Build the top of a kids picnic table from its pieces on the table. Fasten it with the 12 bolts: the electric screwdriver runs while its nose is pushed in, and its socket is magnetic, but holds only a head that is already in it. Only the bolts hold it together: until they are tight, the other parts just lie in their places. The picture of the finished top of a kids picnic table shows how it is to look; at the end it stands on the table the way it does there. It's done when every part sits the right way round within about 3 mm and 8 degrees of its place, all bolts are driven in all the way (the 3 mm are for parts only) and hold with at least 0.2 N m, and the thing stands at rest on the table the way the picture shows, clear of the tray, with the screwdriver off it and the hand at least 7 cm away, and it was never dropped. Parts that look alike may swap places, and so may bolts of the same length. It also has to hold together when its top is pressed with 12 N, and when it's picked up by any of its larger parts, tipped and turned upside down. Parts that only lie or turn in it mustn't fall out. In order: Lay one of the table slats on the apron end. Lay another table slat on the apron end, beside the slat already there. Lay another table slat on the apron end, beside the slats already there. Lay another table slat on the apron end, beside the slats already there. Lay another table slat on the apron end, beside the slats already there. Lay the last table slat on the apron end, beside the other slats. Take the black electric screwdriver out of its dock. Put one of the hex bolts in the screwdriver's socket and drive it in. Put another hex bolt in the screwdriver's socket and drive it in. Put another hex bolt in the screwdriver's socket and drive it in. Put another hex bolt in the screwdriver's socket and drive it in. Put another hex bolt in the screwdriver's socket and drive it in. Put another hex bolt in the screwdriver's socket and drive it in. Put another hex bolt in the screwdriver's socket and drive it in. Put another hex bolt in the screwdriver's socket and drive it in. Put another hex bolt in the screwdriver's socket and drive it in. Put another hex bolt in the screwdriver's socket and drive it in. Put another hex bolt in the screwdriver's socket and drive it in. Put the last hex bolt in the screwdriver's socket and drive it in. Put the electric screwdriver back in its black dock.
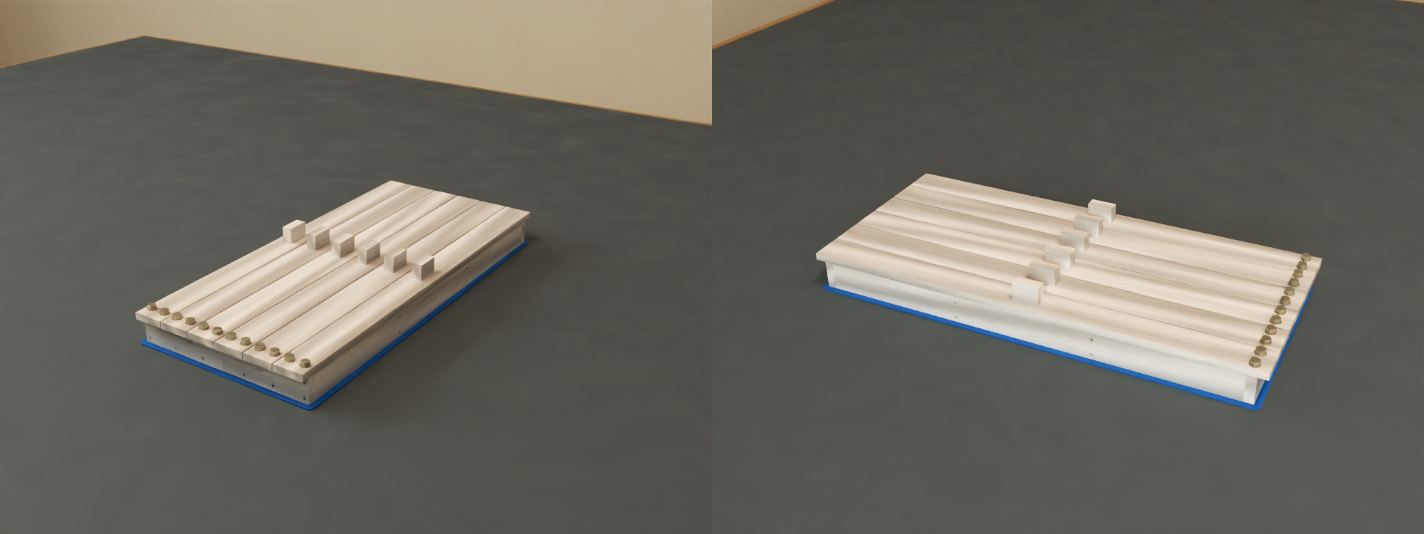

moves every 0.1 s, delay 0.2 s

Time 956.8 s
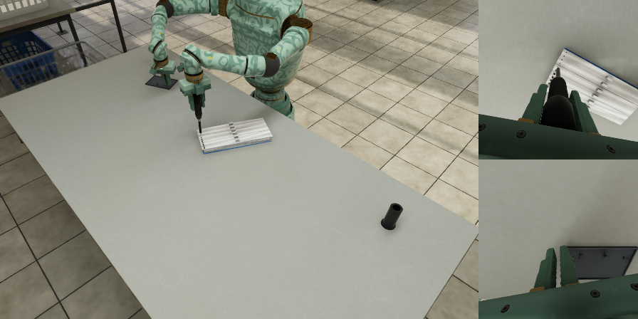C545 R407733624504598520402501518008e406661683 L457701525501600497587500548034e526662539

R493506527520517493500
R495509519515513494500
R497511511509508497500
R499512506504503499500
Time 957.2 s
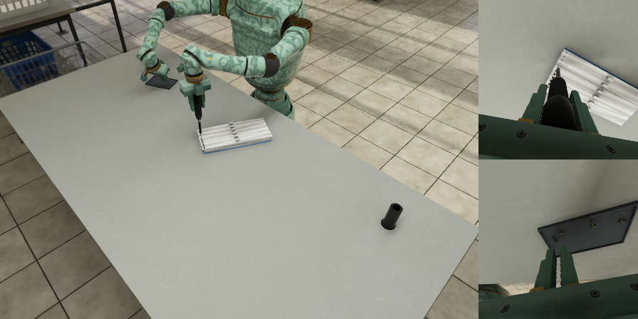C545 R403736637523586546410500544008e408661676 L457702525501600497587500548034e526663539

R500510503
R501507501500500500500
R500503500
hold
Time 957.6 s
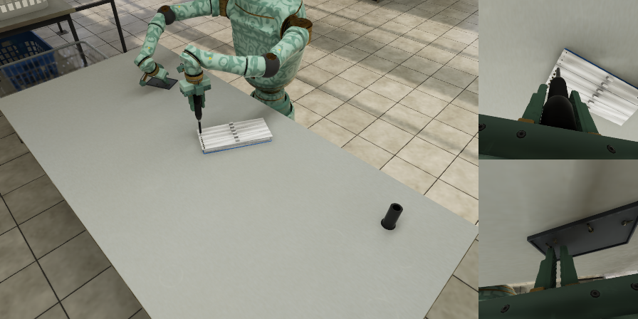C545 R402741639527582550412499548008e409665673 L457702525501600497587500548034e526662539

hold
hold
hold
hold
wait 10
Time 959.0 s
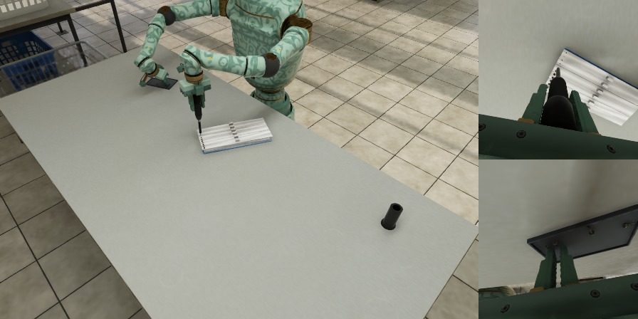C545 R402741639527583550412499548008e409666673 L457702525501600497587500548034e526662539

hold
hold
hold
hold
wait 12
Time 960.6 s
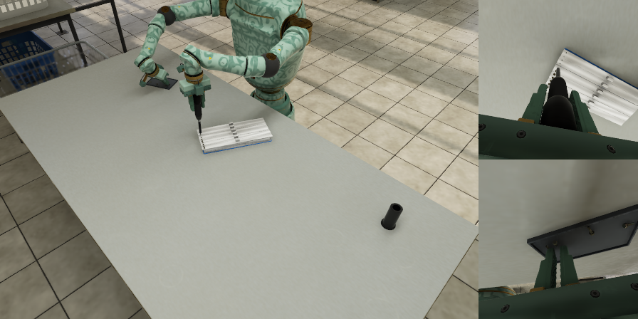C545 R402741639527583550412499548008e409666673 L457702525501600497587500548034e526662539

hold
hold
hold
hold
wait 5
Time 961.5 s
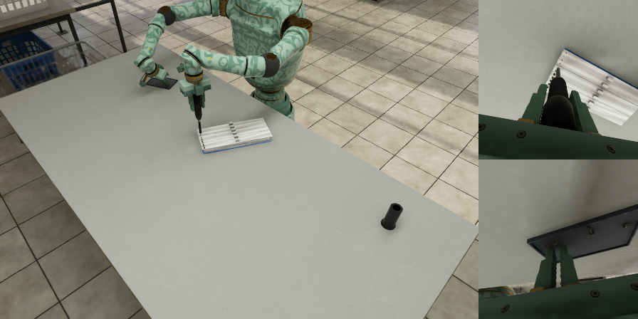C545 R402741639527583550412499548008e409666673 L457702525501600497587500548034e526662539

hold
hold
hold
hold
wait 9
